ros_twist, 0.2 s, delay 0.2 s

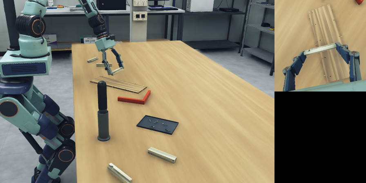R 447 -3 832, 32 -30 -90, -70 -72 -1, 100. Base. Camera 236 -1452 1330, 21 89 -40, 98 -22 2

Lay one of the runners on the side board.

twist: {linear: {x: 0.002, y: -0.058, z: -0.086}, angular: {x: -0.10, y: -0.11, z: 0.07}}
gripper: {position: 0.090}
cmd_vel: {linear: {x: 0.000, y: 0.000}, angular: {z: 0.00}}
